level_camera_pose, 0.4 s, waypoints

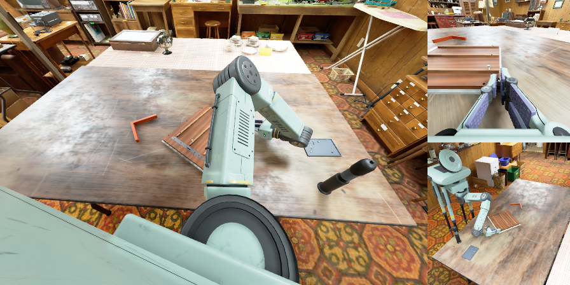R 153 506 493, -75 30 58, 61 0 79, 6. Base. Head 19 53. Camera 1301, 0 80 60, 100 0 0
R538627373425530558561500579006 B500500500 E500500

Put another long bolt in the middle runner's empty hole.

R537620374436559549561500579000
